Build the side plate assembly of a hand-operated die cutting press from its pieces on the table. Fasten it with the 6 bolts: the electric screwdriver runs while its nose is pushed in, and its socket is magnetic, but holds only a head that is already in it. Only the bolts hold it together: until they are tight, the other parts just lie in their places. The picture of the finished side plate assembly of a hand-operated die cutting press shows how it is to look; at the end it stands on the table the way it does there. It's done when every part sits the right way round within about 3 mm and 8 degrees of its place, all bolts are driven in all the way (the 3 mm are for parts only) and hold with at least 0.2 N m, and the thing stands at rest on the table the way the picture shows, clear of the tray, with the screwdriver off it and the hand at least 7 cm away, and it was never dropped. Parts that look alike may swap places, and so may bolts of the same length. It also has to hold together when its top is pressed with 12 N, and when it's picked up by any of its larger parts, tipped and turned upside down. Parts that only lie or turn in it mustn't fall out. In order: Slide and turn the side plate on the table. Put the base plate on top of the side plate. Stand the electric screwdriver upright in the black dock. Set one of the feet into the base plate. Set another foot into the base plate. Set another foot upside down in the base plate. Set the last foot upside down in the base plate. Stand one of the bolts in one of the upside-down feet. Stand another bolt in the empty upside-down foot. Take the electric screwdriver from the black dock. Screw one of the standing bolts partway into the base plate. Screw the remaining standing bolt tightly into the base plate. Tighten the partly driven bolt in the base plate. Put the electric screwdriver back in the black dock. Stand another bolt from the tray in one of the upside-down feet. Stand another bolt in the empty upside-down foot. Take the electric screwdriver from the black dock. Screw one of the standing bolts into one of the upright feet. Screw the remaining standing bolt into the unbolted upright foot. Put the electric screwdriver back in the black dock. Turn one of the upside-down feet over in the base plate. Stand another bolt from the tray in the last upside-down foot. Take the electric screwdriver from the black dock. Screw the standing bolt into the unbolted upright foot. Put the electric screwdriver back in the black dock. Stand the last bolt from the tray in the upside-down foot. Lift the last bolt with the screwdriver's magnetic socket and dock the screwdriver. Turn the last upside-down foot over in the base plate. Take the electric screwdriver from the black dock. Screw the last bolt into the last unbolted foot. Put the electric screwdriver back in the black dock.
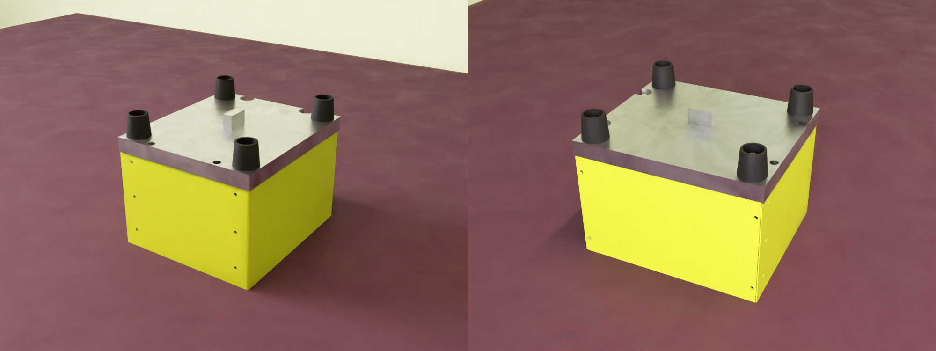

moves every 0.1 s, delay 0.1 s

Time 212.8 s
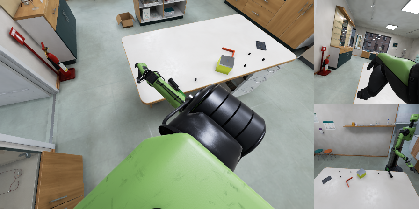C562 R463657397449578536484450585048t515503624i515590626m506543574r490540566e540626305 E455562

R485507471514488502500
R488504470514489503500
R490503468515490504500
R492502466515491504500
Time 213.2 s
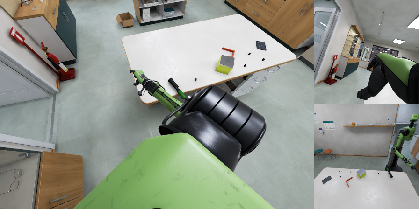C562 R456659385440568542472433569048t515503624i515590626m506543574r490540566e541630297 E455562

R495501466516492504500
R498498467516493505500
R500497466516495505500
R502496465517496505500
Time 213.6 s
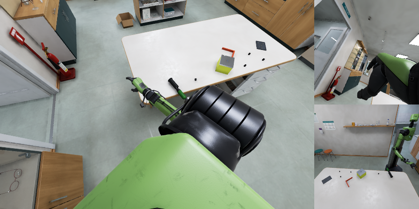C562 R454659372431553550471417548048t515503624i515590626m506543574r490540566e542633287 E455562

R505495464517497506500
R509494464517498507500
R511493464517499507500
R513492464517500507500
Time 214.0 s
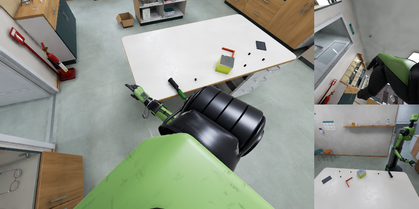C562 R456656356426533558477406524048t515503624i515590626m506543574r490540566e543634277 E455562

R515491464517502507500
R516491465516503507500
R516490467515504507500
R515490471513504507500
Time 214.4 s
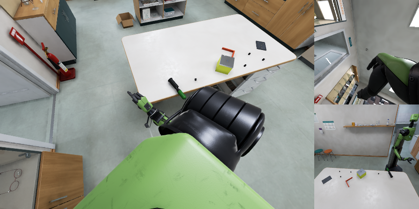C562 R462651341426510566487401501048t515503624i515590626m506543574r490540566e545634267 E455562

R512493479509503505500
R508497487505502503500
R504499494
R502500499501500501500
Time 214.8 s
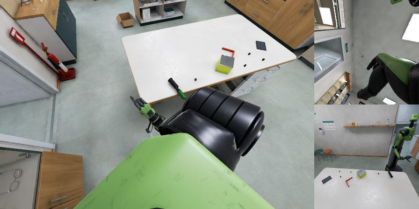C562 R467648333429498570493401489048t515503624i515590626m506543574r490540566e546634261 E455562

hold
hold
hold
Rt500498500i501503500m500500503
Rt500494500i503508500m499504520
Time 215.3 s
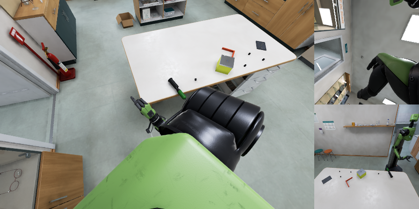C562 R467648333428497570493401489048t515503624i515590626m506543574r490540566e546634261 E455562

Rt500489499i506512499m498525542
Rt500487498i506509499m499549544
Ri505507499m501556528
Rt500495499i503505499m502533508
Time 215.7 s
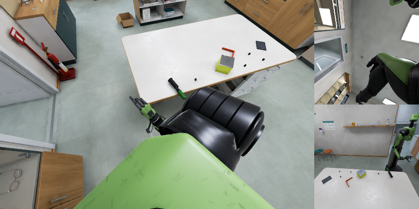C562 R467648333428497570493401489076t515493624i521601625m504567617r490540566e546634261 E455562

Rm501518500
hold
E501499
E515490
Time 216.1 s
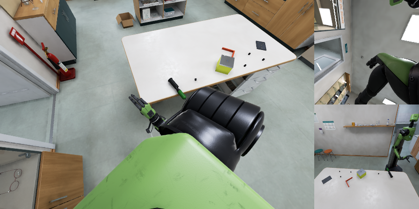C562 R467648333428497570493401489096t515488623i523605625m506605625r490540566e546634261 E455562

E542472
E571452
E588440
E583443
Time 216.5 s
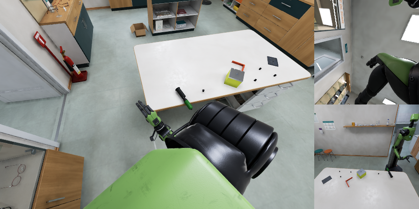C557 R481650335438497579492401490096t515488623i523605625m506606625r490540566e549635254 E463557

E558461
hold
hold
hold
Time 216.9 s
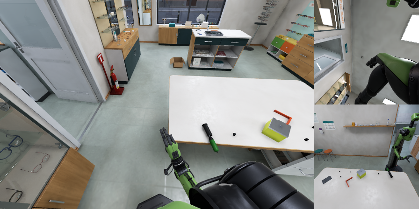C546 R511653334464497593489401492096t515488623i523605625m506606625r490540566e553639237 E479545

hold
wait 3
R499500500 B500500504
R498499501 B500500513
R496498503499500502500 B500500524
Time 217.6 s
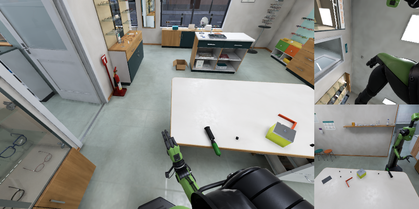C545 R512653334465497594489401493096t515488623i523605625m506606625r490540566e553639236 E480545

R494498504499499503500 B500500534
R494498504499499503500 B500500543
R494498503499499503500 B500500552
R494498502499499503500 B500500559
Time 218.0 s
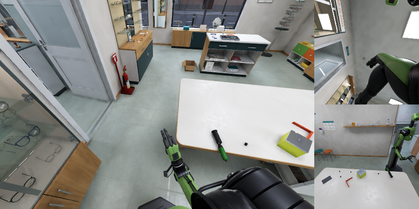C545 R510653335464497593493400494096t515488623i523605625m506606625r490540566e551640237 E480545

R494499502499500503500 B500500566
R495500502499500502500 B500500572
R496500502499499502500 B500500576
R496500502499499502500 B500500579
